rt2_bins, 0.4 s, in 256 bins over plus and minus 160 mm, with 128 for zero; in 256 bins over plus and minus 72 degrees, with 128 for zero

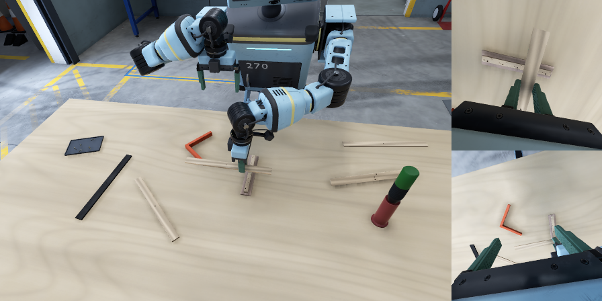R 411 -136 279, 0 0 -100, 0 100 0, 110. L 579 -30 80, 0 0 -100, 100 0 0, 25. Base. Camera 1178 101 767, -68 -21 -70, -23 97 -7

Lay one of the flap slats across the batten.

0 128 128 128 128 128 128 0 128 128 128 128 128 128 255 94 169 128
